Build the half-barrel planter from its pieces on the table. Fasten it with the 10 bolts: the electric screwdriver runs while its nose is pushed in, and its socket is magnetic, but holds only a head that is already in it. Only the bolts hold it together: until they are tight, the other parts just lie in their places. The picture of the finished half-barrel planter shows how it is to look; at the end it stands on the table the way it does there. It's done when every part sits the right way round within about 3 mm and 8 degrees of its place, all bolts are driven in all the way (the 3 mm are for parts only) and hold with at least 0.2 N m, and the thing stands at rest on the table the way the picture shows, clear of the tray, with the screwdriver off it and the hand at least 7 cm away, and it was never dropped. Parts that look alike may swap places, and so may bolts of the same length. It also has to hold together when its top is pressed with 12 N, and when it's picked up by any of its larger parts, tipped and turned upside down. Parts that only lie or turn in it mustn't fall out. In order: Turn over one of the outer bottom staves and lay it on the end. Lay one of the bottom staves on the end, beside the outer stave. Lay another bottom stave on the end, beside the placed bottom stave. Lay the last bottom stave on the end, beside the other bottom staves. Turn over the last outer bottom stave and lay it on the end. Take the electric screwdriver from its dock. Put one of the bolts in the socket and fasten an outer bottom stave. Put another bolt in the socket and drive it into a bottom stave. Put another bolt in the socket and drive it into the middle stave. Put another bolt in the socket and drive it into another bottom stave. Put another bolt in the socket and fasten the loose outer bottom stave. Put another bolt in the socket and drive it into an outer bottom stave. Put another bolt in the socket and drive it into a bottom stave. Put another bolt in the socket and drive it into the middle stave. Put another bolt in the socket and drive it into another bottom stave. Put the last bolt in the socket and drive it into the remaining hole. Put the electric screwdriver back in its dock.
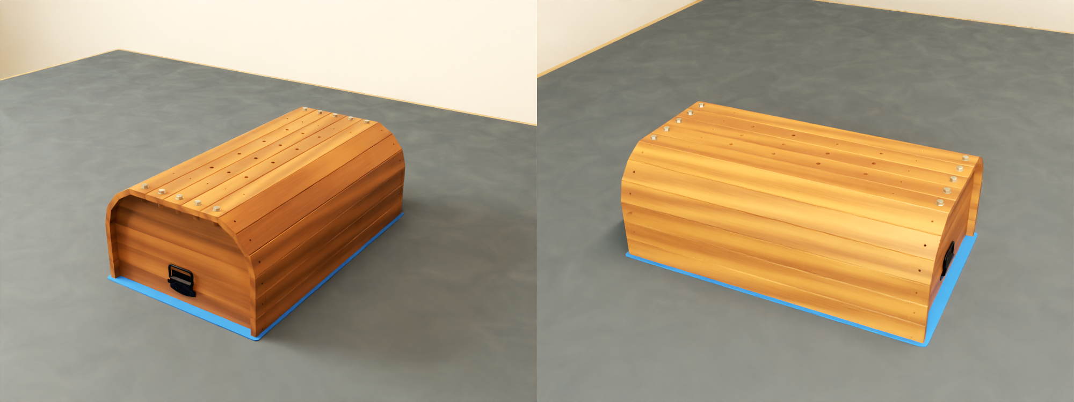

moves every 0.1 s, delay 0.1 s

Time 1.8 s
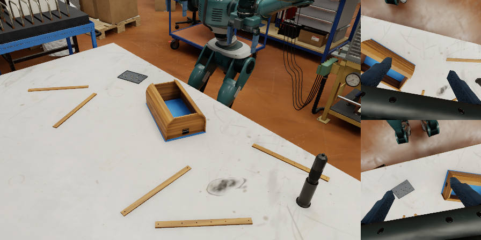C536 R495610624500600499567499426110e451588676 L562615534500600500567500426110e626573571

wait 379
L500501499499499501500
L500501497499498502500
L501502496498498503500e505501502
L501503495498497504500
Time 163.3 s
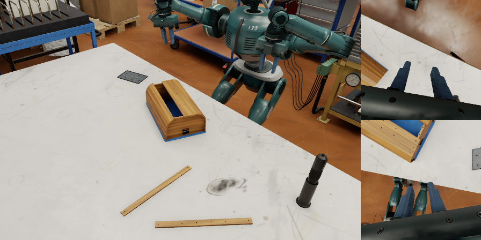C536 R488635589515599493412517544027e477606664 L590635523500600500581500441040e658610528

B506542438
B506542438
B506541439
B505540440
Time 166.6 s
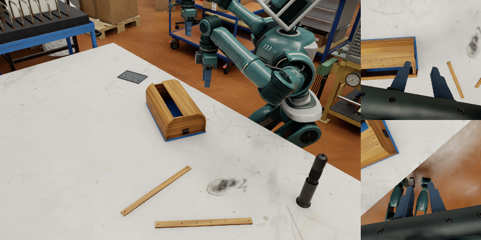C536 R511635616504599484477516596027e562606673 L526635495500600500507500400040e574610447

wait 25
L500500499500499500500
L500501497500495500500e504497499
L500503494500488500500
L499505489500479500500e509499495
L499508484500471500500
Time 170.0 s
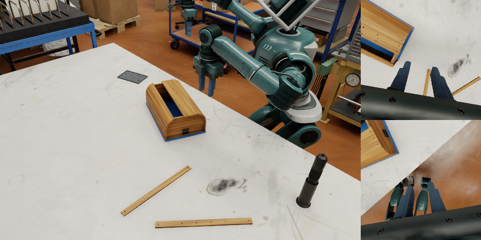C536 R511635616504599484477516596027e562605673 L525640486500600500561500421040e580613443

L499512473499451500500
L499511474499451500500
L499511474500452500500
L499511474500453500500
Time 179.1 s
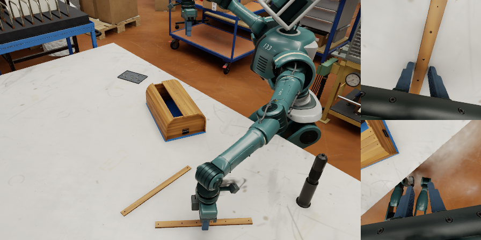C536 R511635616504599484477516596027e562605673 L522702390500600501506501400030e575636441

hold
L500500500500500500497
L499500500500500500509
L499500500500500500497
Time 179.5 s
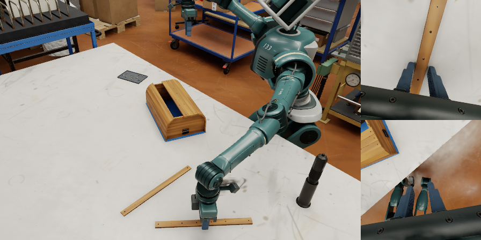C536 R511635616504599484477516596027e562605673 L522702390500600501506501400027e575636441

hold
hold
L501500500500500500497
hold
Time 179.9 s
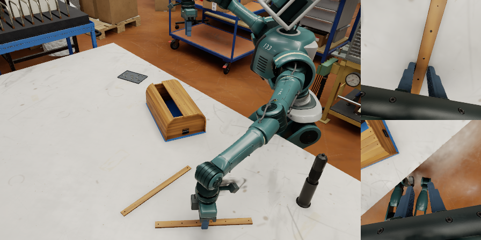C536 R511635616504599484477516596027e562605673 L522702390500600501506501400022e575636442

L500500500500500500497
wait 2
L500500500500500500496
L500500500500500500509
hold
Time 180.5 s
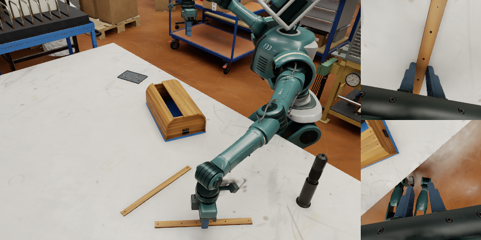C536 R511635616504599484477516596027e562605673 L522702390500600501506501400021e575636441

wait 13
L500499500
L500497500
L500491501
L499484504
L498475510
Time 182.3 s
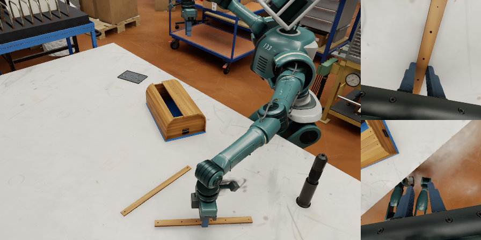C536 R511635616504599484477516596027e562605673 L522699390500600501506501400021e576635441

L496469516500501500500
L494464525500503500500
L493463533500506499500
L491465541501510499500
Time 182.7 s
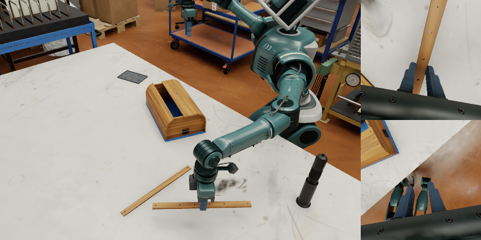C536 R511635616504599484477516596027e562605673 L520688396500600500504500400021e583629438

L489470547502513498500
L488475552502515498500
L489478554501516498500
L490482554502517498500
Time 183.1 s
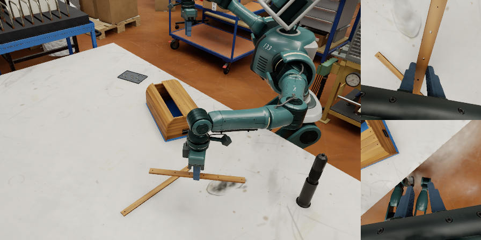C536 R511635616505599484477516596027e562605673 L515673418502600501484501401021e586627437

L489484554502517498500
L488486554502518498500e486489507
L487486553502518498500
L488487553503517498500
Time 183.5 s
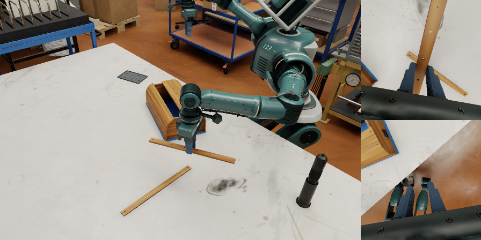C536 R511635616505599484477516596027e562605673 L510667440505600501460503408021e583624439

L488489553503517498500
L487491555503517498500
L486493556502517498500
L487494556502517499500
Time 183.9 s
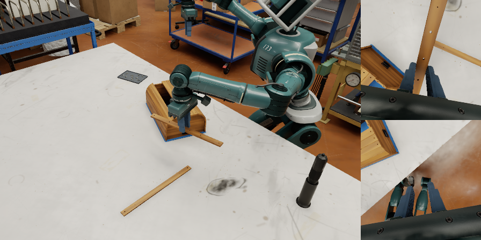C536 R511635616504599484477516596027e562606673 L505662463509600503439508421021e574619444

L487495555503517499500
L486496555504517499500e473490523
L485496555503517499500
L486497555503516499500
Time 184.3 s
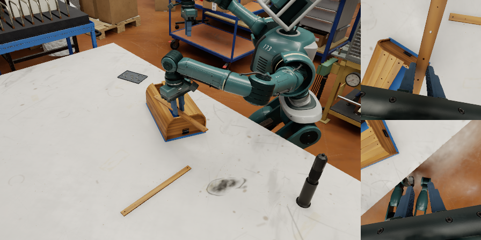C536 R511635616504599484477516596027e562606673 L499660487512599505421512439021e563616452

L487499556503516499500
L487502556503514499500
L488505556502512500500
L489508552502508500500
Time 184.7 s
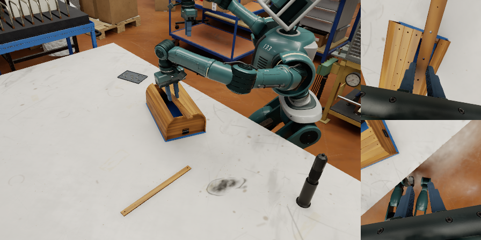C536 R511635616504599484477516596027e562606673 L494660510515599505410515458021e551614466

L489512546501505500500
L491516536501502500500
L493520527
L496519515
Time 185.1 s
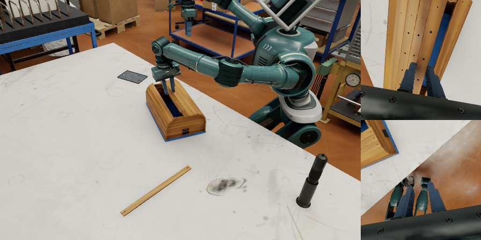C536 R511635616504599484477516596027e562605673 L490666528515599506408516464021e543615479

L498516506
L500511501
L500507500
L500503500
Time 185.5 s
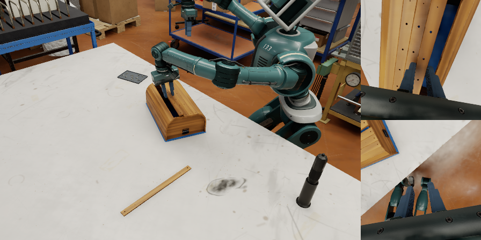C536 R511635616504599484477516596027e562606673 L489672531515599506408516464021e541618481

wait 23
L500500499
L500501499
L500502498
L500503498
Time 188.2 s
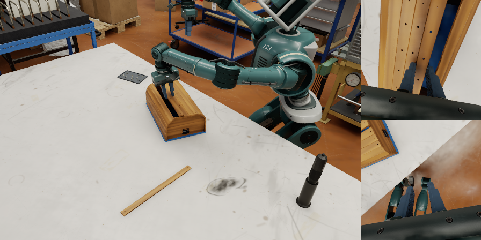C536 R511635616504599484477516596027e562606673 L489673531515599506408516464021e541619481

L499504498
hold
L500502500
hold
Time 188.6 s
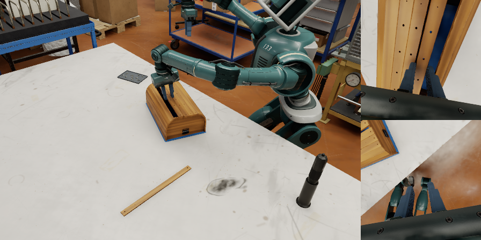C536 R511635616504599484477516596027e562606673 L489674530515599506408516464021e541619481

L501501500
hold
L500501500500500500515
L500500500500500500506
hold
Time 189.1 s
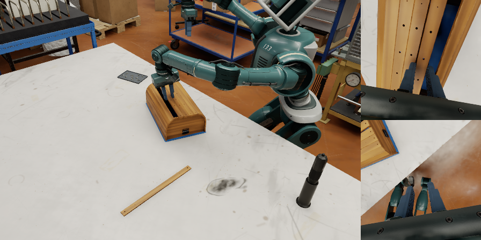C536 R511635616504599484477516596027e562606673 L489674530515599506408516464023e541620481

hold
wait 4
L501500501
L502500501
L503500501
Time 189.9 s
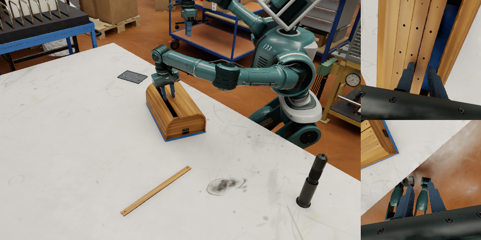C536 R511635616504599484477516596027e562606673 L489674530515599506408516464027e541620481

L503500501
L503500501
hold
L500500500
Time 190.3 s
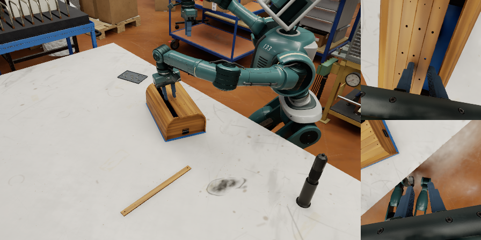C536 R511635616504599484477516596027e562606673 L490674530515599506408516464028e541619480

L499498500
L499496500
L499494500
L499495499
L499497499
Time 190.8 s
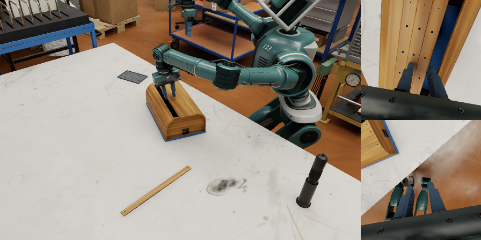C536 R511635616504599484477516596027e562606673 L490673530515599506408516464027e541619480

hold
hold
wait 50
R500500500499499500500 L500497500500501500500
R500499499496498501513 L501492499500502500513
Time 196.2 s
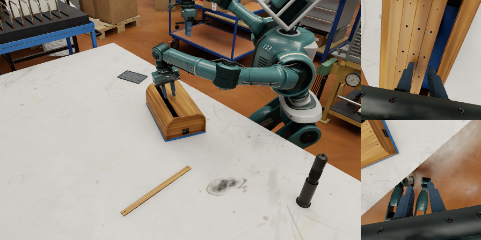C536 R511635616504599484477516596027e562606673 L490672530515599506408516464027e541619480

R501499498491495502500 L503483496501506501500
R502498496486491503500 L505474492501512502500
R503497495480487505500 L507467485501520504500
R503495494476485508500 L511462478502528505500
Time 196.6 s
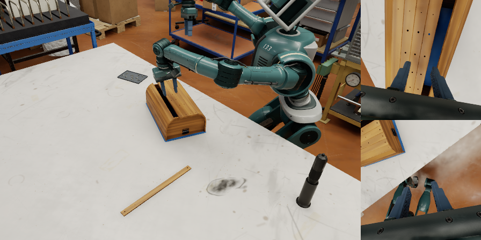C536 R511635615503596473469527591040e563608676 L491666528514599505405515473040e542616479

R503494494473483510500 L515461470502535505500e519484474
R503492493470482512500 L517464463502541505500
R504492494469484514500 L518468459501543505500
R504492495470486516500 L518471457500542505500
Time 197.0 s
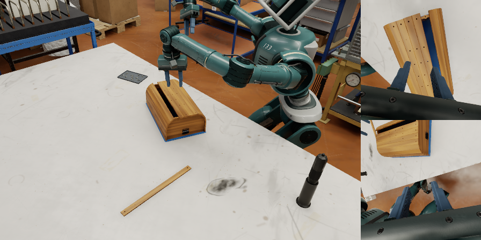C536 R512632613502580439444551566040e569618685 L497650517508600503403507521040e550610469

R504491495470488518500 L516473461500538505500e525493475
R504490495470489520500 L514478468500533504500e524490481
R504490496470491521500 L510484478500525503500
R503490497471493521500e517523509 L506489485499516502500e512491493
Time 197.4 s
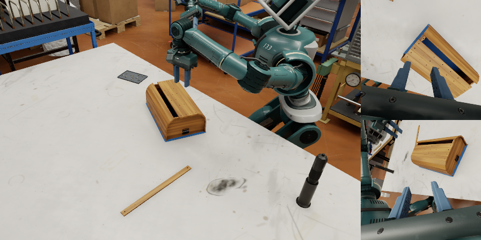C536 R514628611499547411421554530040e577631692 L504639501502600500428501569040e560607458

R503489498471496521500 L503494492499509500500
R504489499470498523500
R504490500471500523500 L500500500
R503490501472503522500
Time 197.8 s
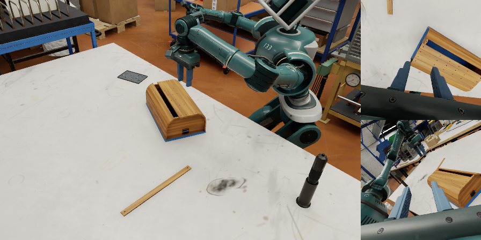C536 R516624610497505400406533505040e583641695 L505636497500600500440501580040e564605456

R503491500475504519500
R503493500479504516500
R502495501485503512500
R501496501490502508500
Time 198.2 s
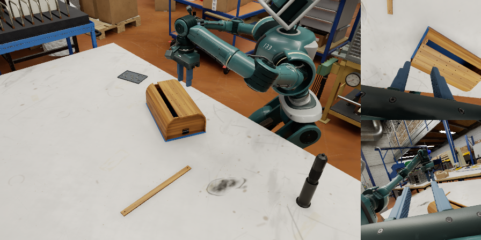C536 R517621610495472404401510502040e586652694 L505635497501600499440501580040e564605456

R501498500495501504500
hold
hold
R500500500500500500500
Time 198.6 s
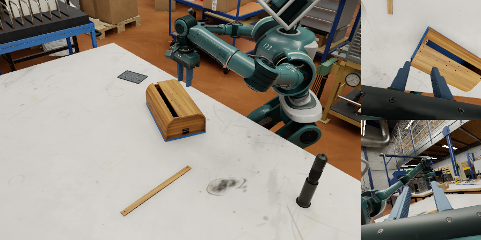C536 R517619611496460409400500505040e586655693 L505636497501600499440501580040e564605456

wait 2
B503497502
B509491506
B516484511
B524477516
B529471520
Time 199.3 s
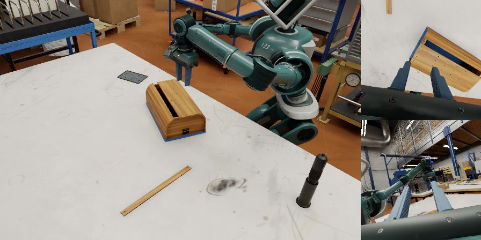C536 R515619612497460408400500504040e581655696 L504635497500600500439501579040e562605458

B532468522
B533467523
B532469521
B528473519
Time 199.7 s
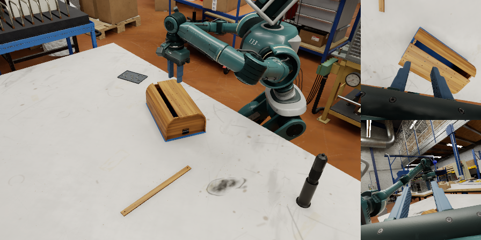C536 R498619619503460408400500497040e560655706 L495635504500600499434501575040e557605468

B521479515
B514486510
B506494504
hold
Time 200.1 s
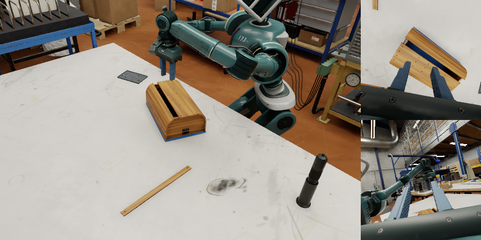C536 R487619623507460409400500492040e545655713 L489636508501600499430501572040e552605474

hold
hold
hold
hold
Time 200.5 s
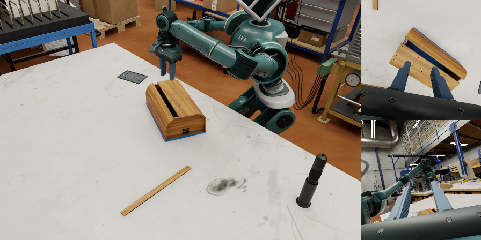C536 R487619622507460409400500492040e544655713 L489636508501600499430501572040e552605474

hold
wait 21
L500501498
L500503495
L500509487
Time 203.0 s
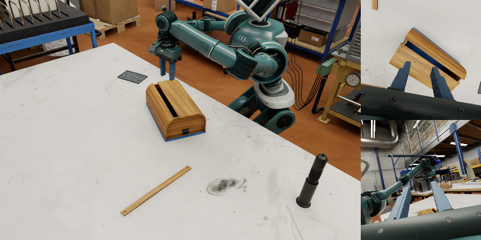C536 R486619623507460409400500492040e544655713 L489636508501600499430501572040e552605474

L500514479
L499519470
L499520463
L500523457
